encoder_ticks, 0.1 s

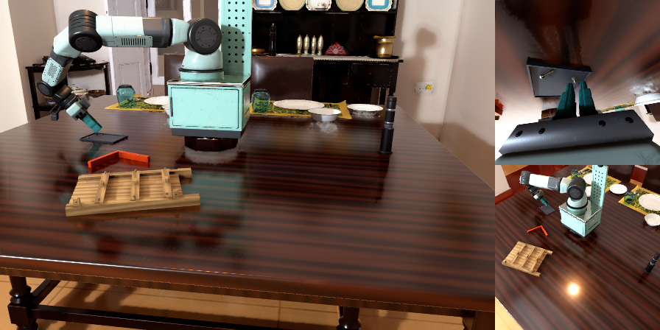R joints 61 84 -48 76 37 78 137, -34 -459 32, -23 60 -77, -94 -35 0, 12. Camera 1436 313 429, -94 -12 -33, -13 99 1
2745,3005,1496,2911,2465,2937,3603,12

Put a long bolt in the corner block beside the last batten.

2743,3006,1497,2912,2465,2935,3603,12
